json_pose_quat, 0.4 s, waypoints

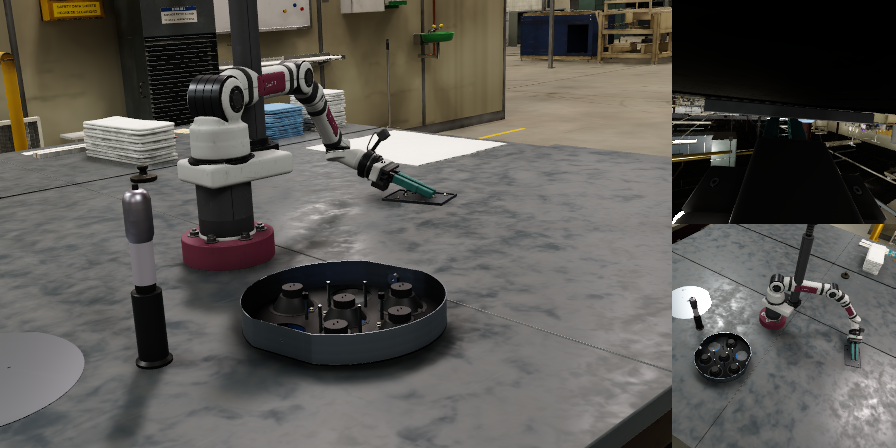R -5 556 15, 84 39 -37, -42 91 0, 11. Camera 1169 -741 435, -73 63 -27, 66 75 -5
{"arm": {"position": [-0.005, 0.556, 0.015], "rotation": [0.547, -0.178, 0.809, 0.118], "gripper": 0.011}}

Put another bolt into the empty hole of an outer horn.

{"arm": {"rotation": [0.548, -0.178, 0.809, 0.119], "gripper": 0.003}}
